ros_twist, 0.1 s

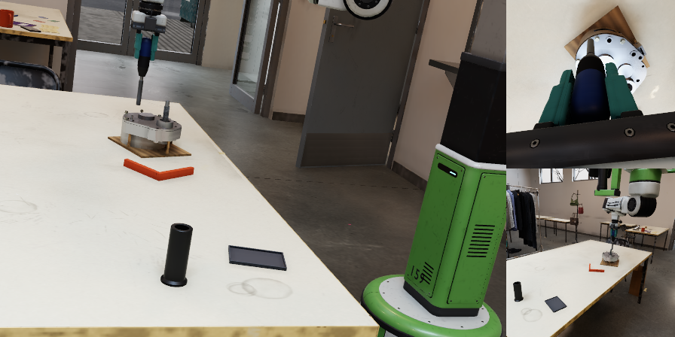R 731 -547 256, 0 1 -100, -100 6 0, 34. Base. Camera 1125 1524 553, -34 -90 -27, -94 31 17

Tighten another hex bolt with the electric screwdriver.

twist: {linear: {x: -0.009, y: -0.001, z: -0.003}, angular: {x: 0.00, y: 0.00, z: 0.00}}
gripper: {position: 0.000}
cmd_vel: {linear: {x: 0.000, y: 0.000}, angular: {z: 0.00}}
